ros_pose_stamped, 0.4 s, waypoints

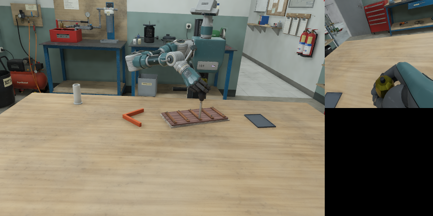R 581 -66 173, -2 76 -65, 100 -1 -4, 0, tips 14 39 122, 23 47 122, 6 50 123, -10 44 55, -22 42 51. Base. Camera 1684 -306 527, -92 2 -38, 1 100 4
pose: {position: {x: 0.5814, y: -0.0664, z: 0.1726}, orientation: {x: -0.650, y: -0.632, z: -0.286, w: 0.309}}
gripper: {position: 0.0000}
thumb: {thumb_x: 0.0144, thumb_y: 0.0394, thumb_z: 0.1216}
index: {index_x: 0.0227, index_y: 0.0472, index_z: 0.1222}
middle: {middle_x: 0.0061, middle_y: 0.0501, middle_z: 0.1233}
ring: {ring_x: -0.0101, ring_y: 0.0438, ring_z: 0.0553}
little: {little_x: -0.0219, little_y: 0.0420, little_z: 0.0510}
base: {forward: 0.0000, left: 0.0000, turn_left: 0.000}

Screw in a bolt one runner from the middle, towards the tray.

pose: {position: {x: 0.5807, y: -0.0357, z: 0.1652}, orientation: {x: -0.677, y: -0.658, z: -0.221, w: 0.242}}
thumb: {thumb_x: 0.0140, thumb_y: 0.0687, thumb_z: 0.1067}
index: {index_x: 0.0193, index_y: 0.0369, index_z: 0.1176}
middle: {middle_x: 0.0051, middle_y: 0.0351, middle_z: 0.1133}
ring: {ring_x: -0.0100, ring_y: 0.0424, ring_z: 0.0566}
little: {little_x: -0.0212, little_y: 0.0413, little_z: 0.0513}
